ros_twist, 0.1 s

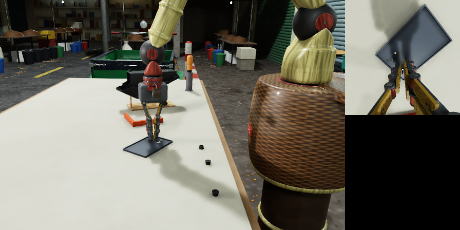R 550 53 27, 0 0 -100, 96 28 0, 6. Base. Camera 461 969 400, 2 -95 -31, -100 -3 1

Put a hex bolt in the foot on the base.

twist: {linear: {x: -0.002, y: -0.002, z: 0.045}, angular: {x: 0.00, y: 0.00, z: 0.00}}
gripper: {position: 0.000}
cmd_vel: {linear: {x: 0.000, y: 0.000}, angular: {z: 0.00}}
